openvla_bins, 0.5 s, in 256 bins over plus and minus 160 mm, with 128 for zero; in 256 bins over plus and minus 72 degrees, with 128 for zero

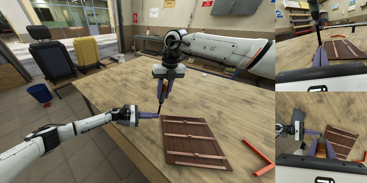R 129 23 477, 0 78 63, 100 -3 4, 30. L 119 153 579, 99 6 11, 5 62 -78, 2. Base. Camera 1335, 0 -78 -62

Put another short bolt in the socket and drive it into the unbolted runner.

128 128 128 128 128 128 1 127 123 124 128 128 128 0 128 128 128
